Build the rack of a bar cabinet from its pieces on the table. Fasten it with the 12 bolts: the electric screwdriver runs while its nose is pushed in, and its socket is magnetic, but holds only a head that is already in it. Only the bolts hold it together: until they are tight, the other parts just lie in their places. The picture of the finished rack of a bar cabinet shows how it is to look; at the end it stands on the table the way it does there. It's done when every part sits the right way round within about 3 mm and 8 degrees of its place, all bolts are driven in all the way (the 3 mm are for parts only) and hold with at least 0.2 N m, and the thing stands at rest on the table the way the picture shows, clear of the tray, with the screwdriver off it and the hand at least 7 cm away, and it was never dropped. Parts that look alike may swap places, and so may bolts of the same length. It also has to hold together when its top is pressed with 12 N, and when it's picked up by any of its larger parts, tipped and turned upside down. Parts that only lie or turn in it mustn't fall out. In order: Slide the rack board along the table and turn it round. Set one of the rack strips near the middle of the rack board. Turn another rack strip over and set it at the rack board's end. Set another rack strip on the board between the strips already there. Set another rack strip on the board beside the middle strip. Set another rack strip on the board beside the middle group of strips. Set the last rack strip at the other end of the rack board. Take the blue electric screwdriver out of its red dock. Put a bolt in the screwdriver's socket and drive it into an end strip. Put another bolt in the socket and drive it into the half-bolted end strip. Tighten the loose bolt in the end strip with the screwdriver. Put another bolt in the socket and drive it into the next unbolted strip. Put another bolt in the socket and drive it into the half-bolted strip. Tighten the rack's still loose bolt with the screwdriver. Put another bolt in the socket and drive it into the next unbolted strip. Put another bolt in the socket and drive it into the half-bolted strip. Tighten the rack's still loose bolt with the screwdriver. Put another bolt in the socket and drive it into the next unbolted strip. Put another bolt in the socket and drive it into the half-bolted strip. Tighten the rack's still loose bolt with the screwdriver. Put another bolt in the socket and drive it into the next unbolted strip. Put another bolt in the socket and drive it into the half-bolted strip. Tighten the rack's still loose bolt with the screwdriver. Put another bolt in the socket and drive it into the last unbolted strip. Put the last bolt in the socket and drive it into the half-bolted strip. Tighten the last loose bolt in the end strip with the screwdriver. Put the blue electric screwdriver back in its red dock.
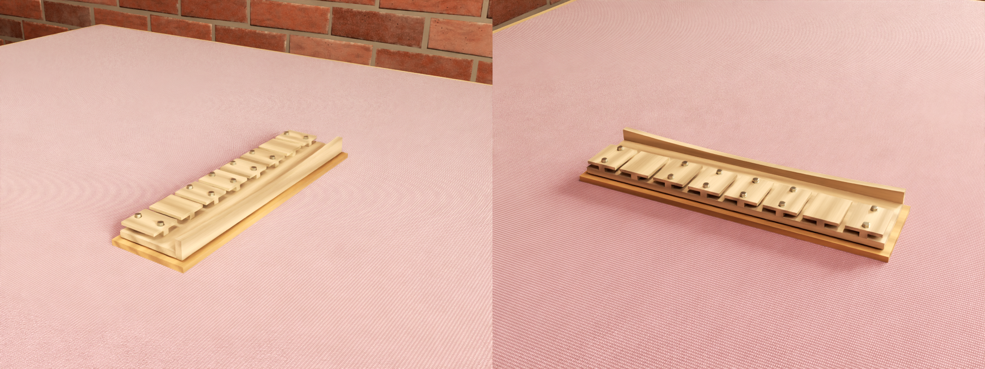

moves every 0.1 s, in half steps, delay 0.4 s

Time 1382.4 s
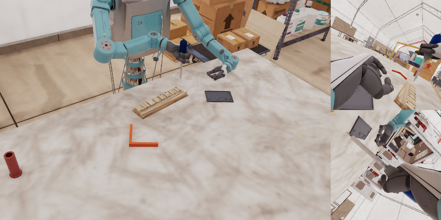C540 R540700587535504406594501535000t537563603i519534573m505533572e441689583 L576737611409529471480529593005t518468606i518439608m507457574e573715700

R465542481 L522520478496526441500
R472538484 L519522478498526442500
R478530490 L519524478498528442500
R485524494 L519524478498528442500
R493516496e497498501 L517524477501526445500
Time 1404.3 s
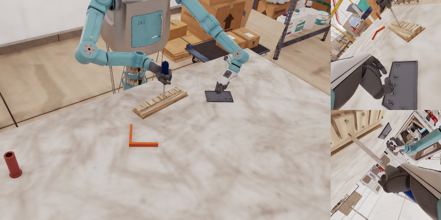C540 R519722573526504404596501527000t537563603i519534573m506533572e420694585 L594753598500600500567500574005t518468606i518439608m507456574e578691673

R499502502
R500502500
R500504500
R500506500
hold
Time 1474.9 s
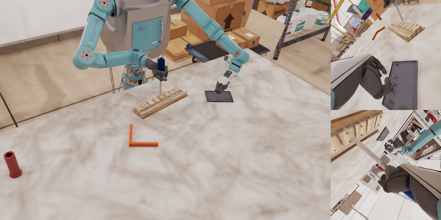C540 R514721579526504404597501526000t537563603i520534573m505533572e417701584 L594753598499600499567501574005t518468606i518439608m507456574e584700678

hold
hold
hold
Ri502513483
hold
Rm501511485
hold
hold
hold
hold
Rm500511485
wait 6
L500502500
L497506501
L495514502501502498500
L492524502501506498500
L488532500500508500500
L487534502500508500500
L492532502500506500500
L495524502
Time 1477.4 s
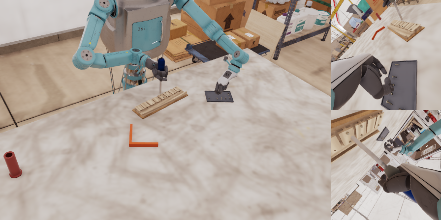C540 R514721579526504404597501526000t537563603i519534573m506533572e417701584 L593754598500600500568500573005t518468606i518439608m507456574e584700678

L497516498500502500500
L498512499
L498508499
L500506500
L500504500
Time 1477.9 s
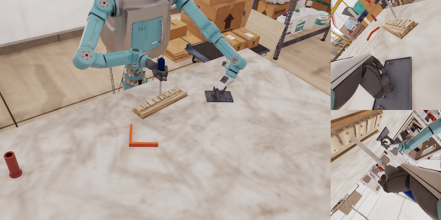C540 R514721579526504404597501526000t537563603i519534573m506533572e417701584 L591762598500600500572500569005t518468606i518439608m507456574e581702675

hold
Li499499501
hold
Rm499511485
hold
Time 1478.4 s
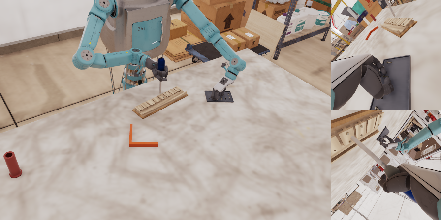C540 R514721579526504404597501526000t537563603i519534573m506533572e417701584 L591764598500600500572500569005t518468606i518439607m507456574e580702674

Ri503512482
Rm500511485 Lt500497501i500503501
Lt500496501i501504501
Lt500496500i501505500
Lt500497500i501505500
Li500505500
Li500504500
Lt500498500i500504500
Lt500497500
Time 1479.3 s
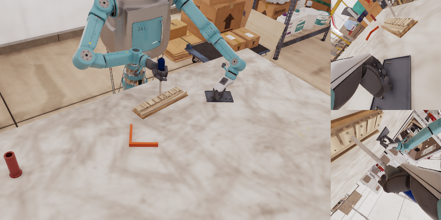C540 R514721579526504404597501526000t537563603i520534573m505533572e417701584 L591764598500600500572500569000t518464607i519443608m507456574e580702674

Rm501511485 Lt500496500
Lt500500499i500501500
Lt500498498i500502498m500500499
Li501503498m500500497
hold
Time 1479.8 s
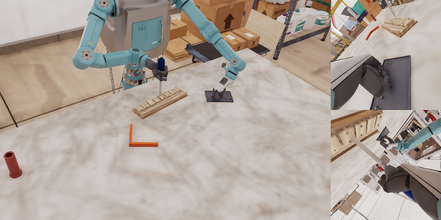C540 R514721579526504404597501526000t537563603i520534573m505533572e417701584 L591764598500600500572500569000t518461607i519448608m507457574e580702674

Rm500511485 Lm500500497
Ri502513483 Lm500500497
Lm500500497
L500500500m500500497
L499496502i500502499
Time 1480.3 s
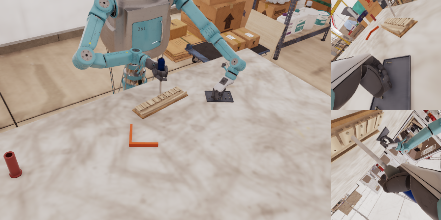C540 R514721579526504404597501526000t537563603i520534573m506533572e417701584 L591764598500600500572500569000t518461606i520448607m507456571e580702674

L499490502t500499499
L499484502m500500501
L500484500t500499500
L500486500
L500490500m500500501
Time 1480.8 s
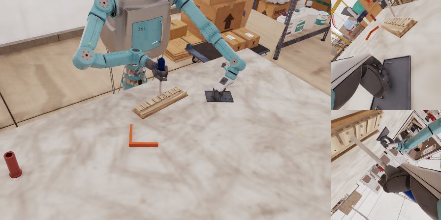C540 R514721579526504404597501526000t537563603i519534573m506533572e417701584 L591764598500600500572500569000t518461606i520448607m507456567e580702674

hold
hold
Lm500500501
hold
hold
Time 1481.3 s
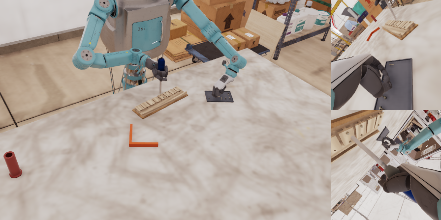C540 R514721579526504404597501526000t537563603i519534573m506533572e417701584 L591761598500600500572500569000t518462606i519449607m507456569e581702676

hold
Rm499511485
hold
hold
hold
